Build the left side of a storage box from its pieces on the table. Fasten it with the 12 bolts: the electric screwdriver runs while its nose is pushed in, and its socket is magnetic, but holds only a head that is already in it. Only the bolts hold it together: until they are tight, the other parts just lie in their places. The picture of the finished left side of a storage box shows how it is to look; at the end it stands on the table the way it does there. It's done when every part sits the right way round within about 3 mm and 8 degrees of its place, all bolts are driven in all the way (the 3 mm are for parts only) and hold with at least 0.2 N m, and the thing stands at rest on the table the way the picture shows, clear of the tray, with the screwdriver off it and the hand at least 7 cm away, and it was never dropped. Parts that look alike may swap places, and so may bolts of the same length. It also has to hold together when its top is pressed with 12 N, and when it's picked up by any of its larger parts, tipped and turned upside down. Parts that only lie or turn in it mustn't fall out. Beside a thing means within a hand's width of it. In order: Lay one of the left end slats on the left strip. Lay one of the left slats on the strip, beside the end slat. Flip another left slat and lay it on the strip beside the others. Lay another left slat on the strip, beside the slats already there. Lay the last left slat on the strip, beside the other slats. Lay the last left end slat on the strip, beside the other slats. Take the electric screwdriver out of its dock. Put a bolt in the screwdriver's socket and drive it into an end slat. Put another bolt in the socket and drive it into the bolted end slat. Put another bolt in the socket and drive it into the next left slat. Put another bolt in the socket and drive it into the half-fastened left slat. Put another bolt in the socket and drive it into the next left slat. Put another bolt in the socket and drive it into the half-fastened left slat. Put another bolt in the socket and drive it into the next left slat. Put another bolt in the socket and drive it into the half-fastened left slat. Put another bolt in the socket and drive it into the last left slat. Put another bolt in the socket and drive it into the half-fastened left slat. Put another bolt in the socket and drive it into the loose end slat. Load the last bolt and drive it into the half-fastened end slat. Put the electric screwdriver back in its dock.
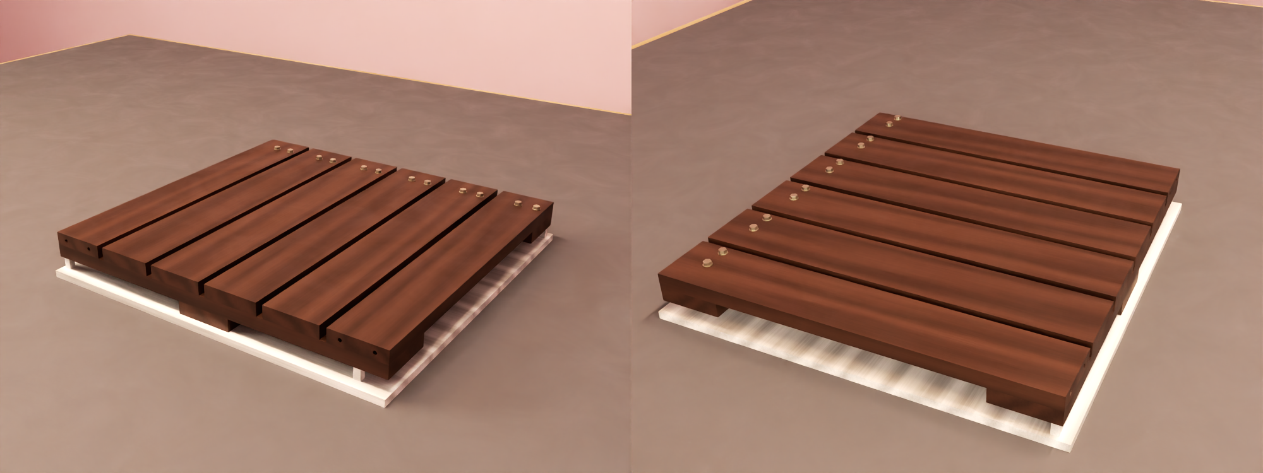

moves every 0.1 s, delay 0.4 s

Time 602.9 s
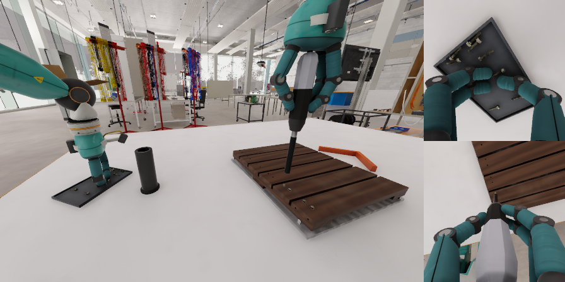C520 R540507319500600501600500508019t500482644i512518646m488518646e607449285 L422563335500600500558500418007t500512629i512489631m488489631e391468278 E496520

L500502500
R500500500
Lt500498500i500502500m500502500
Lt500496500i500505500m500505500
Lt500496500
Lt500496500i500505500m500505500
Lt500496500
Lt500498499i500502499m500502499
Lt500494496i500505497m500505497
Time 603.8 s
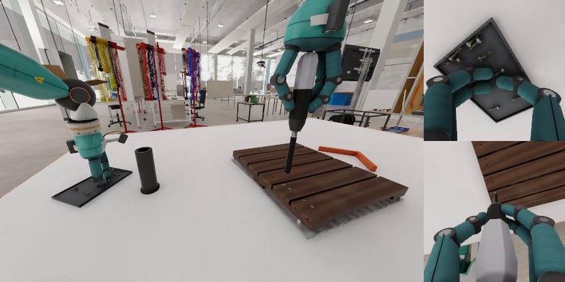C520 R543508317500600501600500508019t500482644i512518646m488518646e610449282 L425564333500600500558500418003t500511629i512491630m488491630e394469275 E496520

L500500499t500491493i500509495m500508495
L500497499t500493495i500507497m500506497
L500493500t500496497i500504498m500503499
L501489501i500504498
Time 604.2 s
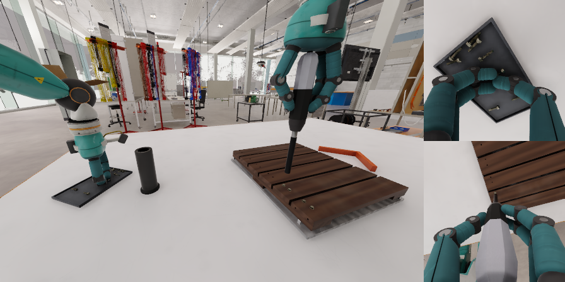C520 R543508317500600501600500508019t500482644i512518646m488518646e610449282 L425564333500600500558500418000t500506629i512495630m488495630e394469275 E496520

L501487501t500495497i500505498m500503499
L500488500m500504498
L499491500t500494496i500506497
L499494500t500493496
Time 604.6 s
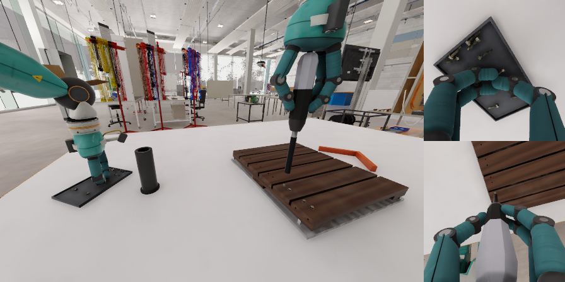C520 R540508319500600501600500508019t500482644i512518646m488518646e607449285 L422562335500600500558500418000t500505628i512496629m488498629e390467277 E496520

L500496500m500504498
hold
hold
hold
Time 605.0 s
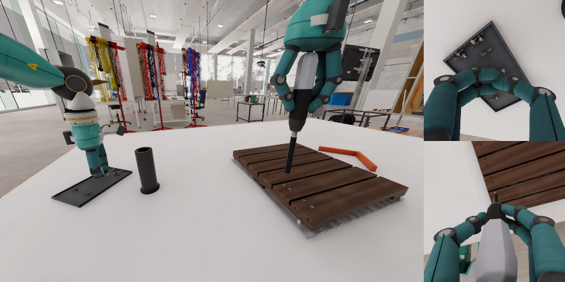C520 R543508317500600501600500508019t500482644i512518646m488518646e610449282 L425558333500600500558500418000t500505628i512497630m488498629e392466274 E496520

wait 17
L502498499
L504494498
L508486496
L512479494e501485499
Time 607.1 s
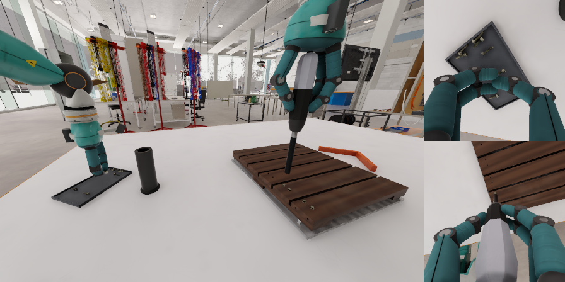C520 R540508319500600501600500508019t500482644i512518646m488518646e607449285 L422556335500600500558500418000t500505629i512496630m488498629e389464276 E496520

L517472492
L521466490
L523462488
L524460488
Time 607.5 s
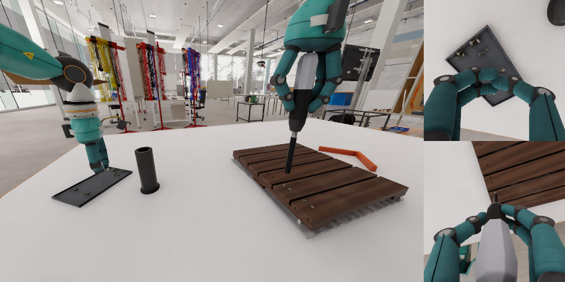C520 R540508319500600501600500508019t500482644i512518646m488518646e607449285 L425552334500600500558500418000t500505629i512496630m488498629e389463276 E496520

L524461487499500499500
L524463485499499498500e502479496
R499498498500500502500e503498497 L526469484500496494500
R498498496500499505500 L529477483500493488500e494492491
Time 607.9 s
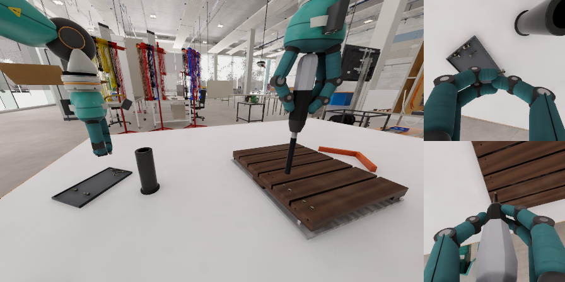C520 R540508319500600501600500508019t500482644i512518646m488518646e607449285 L434537329500600501558500418000t500505629i512497630m488498629e389454275 E496520

R496493495501499510500 L534482484500490482500
R496501490499498515500 L536500479497488477500
R494496489499497521500 L539500480497486474500
R493494486500496524500 L540501478496485473500
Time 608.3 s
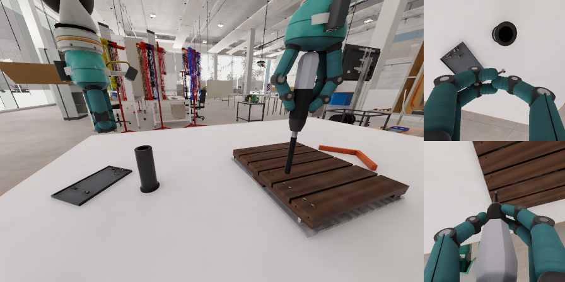C520 R540505314498600501600502507019t500482644i512518646m488518646e608447280 L446519319507600501560497420000t500505629i512497630m488498629e390444270 E496520

R493494484500496526500 L539505478496487475500
R493494484500497527500 L538509480496490479500t500494496e494514498
R493496486500497526500e522505469 L538515482497493485500i500505497
R493497486501497525500 L538521483498496490500
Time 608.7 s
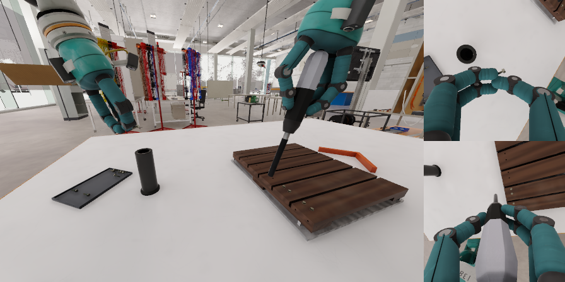C520 R537507314473596500596527512019t500482644i512518646m488518646e615451278 L463520314539592502570472434000t500505629i512497630m488498629e384449267 E496520

R492497489501498521500 L533523485499498495500
R491502491500498517500 L527526486
R491504494501499511500 L519519490500500499500
R491506496500500506500 L513512494
